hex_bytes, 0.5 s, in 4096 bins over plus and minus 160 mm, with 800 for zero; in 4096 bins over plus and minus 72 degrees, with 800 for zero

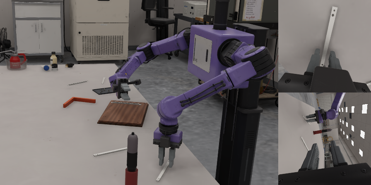R -37 508 1629, 25 1 -97, 0 -100 -1, 32. L 123 643 1244, 0 100 0, -94 0 33, 26. Base. Camera 667, 1 29 96, 100 -4 0

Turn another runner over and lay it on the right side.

800800800800800800A8D80280284F801801802FFF800800800
